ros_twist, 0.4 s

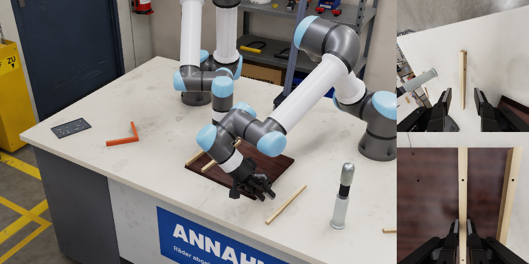R 422 -72 39, 0 0 -100, -10 -100 0, 12. L 600 187 67, -26 62 -74, -11 -78 -61, 42. Camera 1658 631 1026, -71 -46 -54, -54 84 -2

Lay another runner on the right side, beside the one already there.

right_twist: {linear: {x: 0.000, y: 0.000, z: 0.000}, angular: {x: 0.00, y: 0.00, z: 0.00}}
right_gripper: {position: 0.042}
left_twist: {linear: {x: 0.000, y: 0.000, z: 0.000}, angular: {x: 0.00, y: 0.00, z: 0.00}}
left_gripper: {position: 0.042}
